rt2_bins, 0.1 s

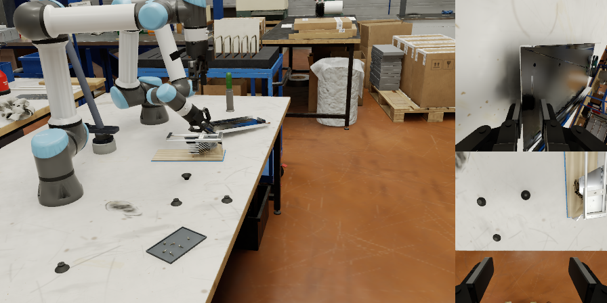R 525 -198 352, 0 0 -100, 0 100 0, 85. L 412 215 49, 47 51 -72, 48 53 69, 20. Camera 982 -1584 703, -24 89 -38, 97 24 -4

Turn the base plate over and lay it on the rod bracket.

0 128 128 128 128 128 128 1 127 126 125 128 128 128 196
